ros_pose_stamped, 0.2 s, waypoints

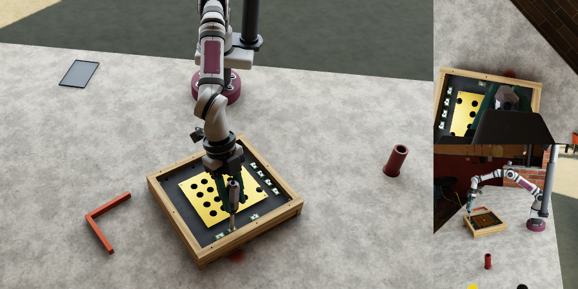R 576 127 172, 24 25 -94, 70 -71 -1, 29. Camera 1135 170 966, -67 -10 -73, -15 99 0
pose: {position: {x: 0.5759, y: 0.1271, z: 0.1723}, orientation: {x: -0.912, y: -0.372, z: -0.159, w: 0.071}}
gripper: {position: 0.0292}

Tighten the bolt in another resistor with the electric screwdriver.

pose: {position: {x: 0.5759, y: 0.1273, z: 0.1688}, orientation: {x: -0.912, y: -0.371, z: -0.160, w: 0.072}}
gripper: {position: 0.0000}
